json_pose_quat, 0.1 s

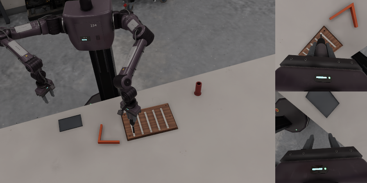R 403 -286 927, 1 2 -100, 87 -50 0, 50. L 620 228 953, 1 -1 -100, -65 -76 0, 31. Base. Camera 1642 324 2324, -66 -3 -75, 3 100 -7
{"right": {"position": [0.403, -0.286, 0.927], "rotation": [0.008, -0.866, -0.499, -0.011], "gripper": 0.050}, "left": {"position": [0.620, 0.228, 0.953], "rotation": [0.003, 0.938, -0.346, 0.006], "gripper": 0.031}, "base": [0.000, 0.000, 0.000]}

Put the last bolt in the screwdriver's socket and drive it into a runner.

{"right": {"position": [0.402, -0.289, 0.927], "rotation": [0.003, -0.866, -0.500, -0.002]}, "left": {"position": [0.620, 0.228, 0.945], "rotation": [0.003, 0.939, -0.345, 0.007], "gripper": 0.000}}
